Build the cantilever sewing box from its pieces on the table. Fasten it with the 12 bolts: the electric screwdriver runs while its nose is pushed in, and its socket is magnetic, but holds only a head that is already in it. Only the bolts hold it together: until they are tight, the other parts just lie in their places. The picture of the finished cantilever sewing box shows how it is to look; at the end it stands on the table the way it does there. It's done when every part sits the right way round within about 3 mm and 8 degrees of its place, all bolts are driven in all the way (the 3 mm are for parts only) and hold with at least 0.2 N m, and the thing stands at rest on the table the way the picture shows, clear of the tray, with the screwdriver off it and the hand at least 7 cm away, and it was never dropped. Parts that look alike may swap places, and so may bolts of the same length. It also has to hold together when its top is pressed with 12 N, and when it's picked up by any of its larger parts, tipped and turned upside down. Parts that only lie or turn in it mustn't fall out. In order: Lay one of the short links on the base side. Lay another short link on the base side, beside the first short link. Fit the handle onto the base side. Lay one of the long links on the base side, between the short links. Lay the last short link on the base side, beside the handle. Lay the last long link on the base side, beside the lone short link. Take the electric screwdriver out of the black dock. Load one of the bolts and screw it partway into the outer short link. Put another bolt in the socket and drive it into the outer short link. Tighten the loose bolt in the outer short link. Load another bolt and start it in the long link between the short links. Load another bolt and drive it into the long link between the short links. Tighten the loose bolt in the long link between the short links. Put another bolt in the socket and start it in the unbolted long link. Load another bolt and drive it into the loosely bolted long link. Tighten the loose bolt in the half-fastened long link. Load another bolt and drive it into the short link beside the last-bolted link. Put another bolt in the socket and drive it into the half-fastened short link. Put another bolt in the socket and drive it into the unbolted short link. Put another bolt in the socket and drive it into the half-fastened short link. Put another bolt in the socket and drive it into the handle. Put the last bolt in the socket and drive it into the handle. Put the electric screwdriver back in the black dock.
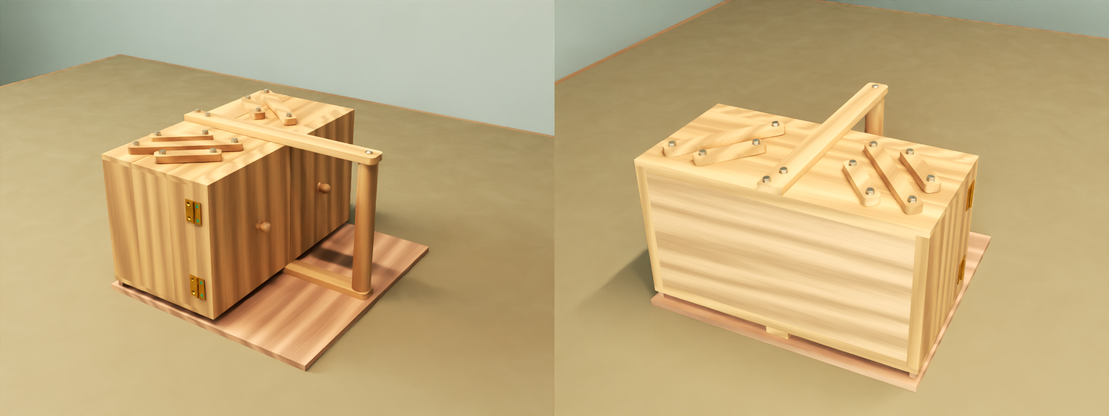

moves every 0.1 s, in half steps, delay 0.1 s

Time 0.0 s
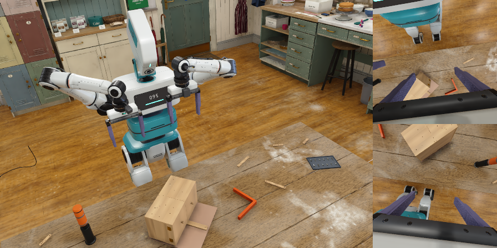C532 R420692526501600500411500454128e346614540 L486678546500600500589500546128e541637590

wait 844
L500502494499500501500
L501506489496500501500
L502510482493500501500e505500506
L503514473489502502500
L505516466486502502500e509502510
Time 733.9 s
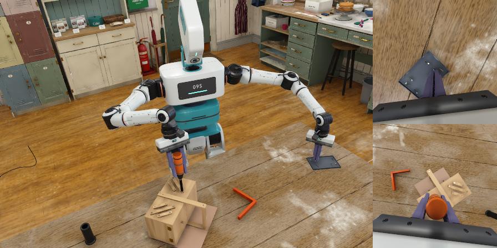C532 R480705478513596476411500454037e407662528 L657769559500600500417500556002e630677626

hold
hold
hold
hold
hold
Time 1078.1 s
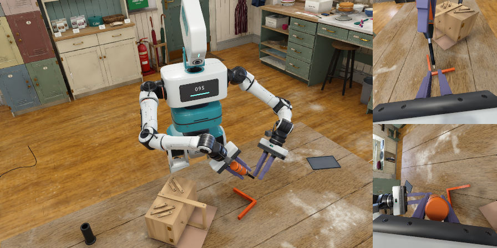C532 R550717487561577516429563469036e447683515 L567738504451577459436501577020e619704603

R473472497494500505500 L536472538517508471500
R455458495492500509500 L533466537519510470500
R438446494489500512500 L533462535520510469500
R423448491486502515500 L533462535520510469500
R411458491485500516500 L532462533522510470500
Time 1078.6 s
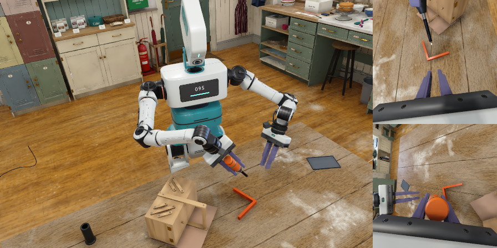C532 R538707485555583510424554465036e437675513 L577730514472593476444504583020e623694594

R403470490485500516500 L531462532520510471500e502452458
R399478488488500516500 L528466531520510474500e506446465
R393484488488500516500 L525470528518510478500e504450472
R393488488488500516500 L519474521515508481500e501456477
R393490488488500516500 L512480516509504486500
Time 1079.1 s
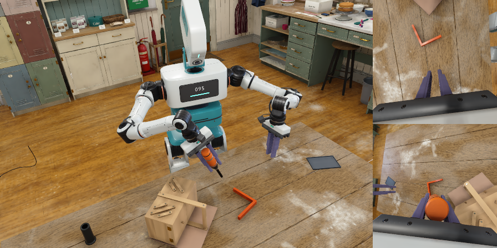C532 R511700482542591497417537459036e419670515 L585721522494600495453501588020e624681586

R393490488488500516500 L509488510506502492500e500476492
R393490488488500516500 L505494506504502496500
R394490490489500518500
R394488490489500518500
R396486491486500518500
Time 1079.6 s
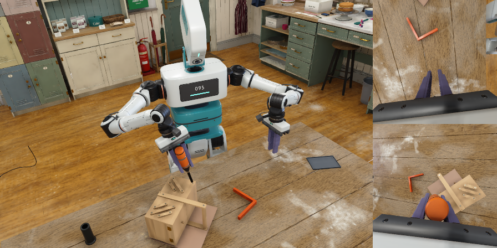C532 R482698479527595486412518456036e402666522 L586718524500600500455500589020e624678585

R400484493488500516500
R408484493491500516500
R428494494492500512500
R451512496494500508500
R473522497497500505500
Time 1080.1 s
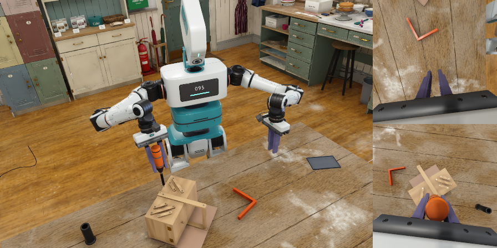C532 R458696477514596476411502455036e390664530 L586718524500600500455500589020e624678585

R492520500
R500512500
L501500501
hold
hold
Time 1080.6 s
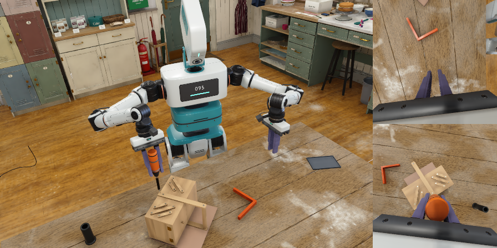C532 R456700476513596475411500454036e389665531 L586718524500600500455500589020e624678585

hold
hold
hold
L500500500
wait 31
R499500501
R500506503
R500510503
R500510503
R499506501
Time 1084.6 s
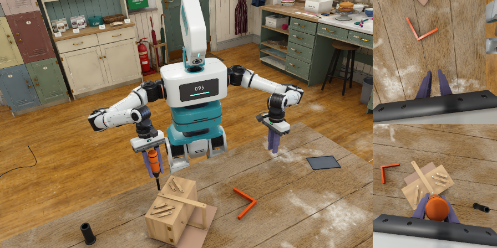C532 R456703477513596475411500454036e388666532 L586718524500600500455500589020e624678585

R500502500
R500500500
R501502499
R501504499
R501502499
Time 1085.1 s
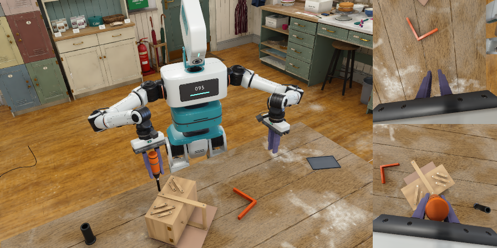C532 R456704476513596475411500454036e388666532 L586718524500600500455500589020e624678585

R501500499
hold
R500498500
hold
hold
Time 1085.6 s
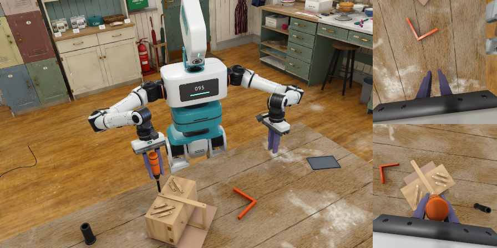C532 R456704476513596476411500454036e388667532 L586718524500600500455500589020e624678585

hold
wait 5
R501498501
R501500501
hold
R500500500
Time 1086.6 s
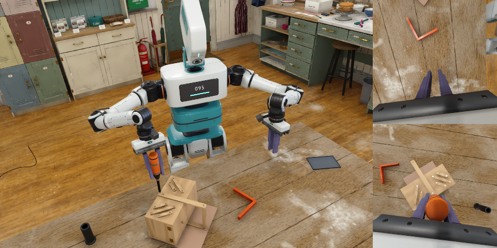C532 R456705476513596475411500454036e388667532 L586718524500600500455500589020e624678585

R500500500
R500502500
R500502500
hold
hold
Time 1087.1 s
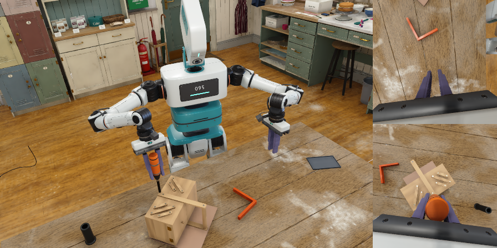C532 R456705476513596475411500454036e388667532 L586718524500600500455500589020e624678585

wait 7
R500504500
R500508500
R500510500
R500510500
R500510500
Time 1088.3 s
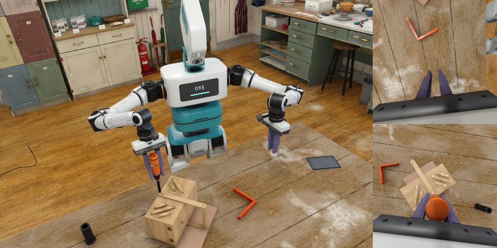C532 R456706477513596475411500454036e388667532 L586718524500600500455500589020e624678585

R500510500
R500512500
hold
hold
R500512500
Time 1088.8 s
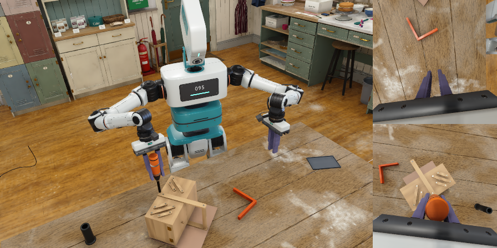C532 R456706477513596475411500455036e388667532 L586718525500600500455500589020e624678585

hold
R500512500
R500514500
hold
hold
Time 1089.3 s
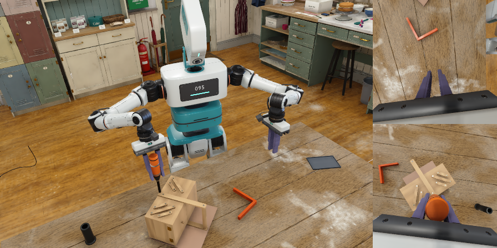C532 R456706477513596475411500455036e388667533 L586718525500600500455500589020e624678585

hold
hold
R500514500
hold
hold
